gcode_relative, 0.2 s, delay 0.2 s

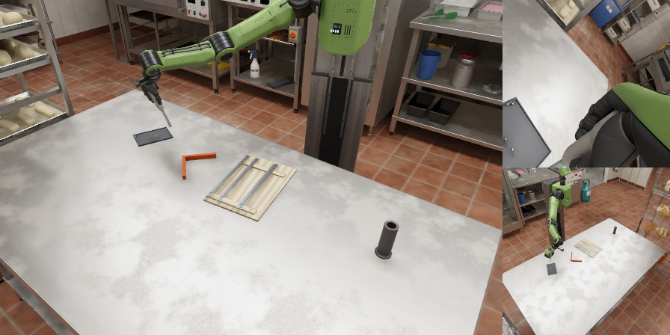R 367 -669 166, -26 17 -95, -45 -89 -3, 21, tips 16 21 124, 24 57 125, 6 58 125, -11 43 56. Base. Camera 1529 183 845, -75 -29 -59, -35 94 0

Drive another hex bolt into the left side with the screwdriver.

G91 G1 X2.4 Y-3.0 Z1.3 A-2.8 B-2.6 C-6.4 S6.1
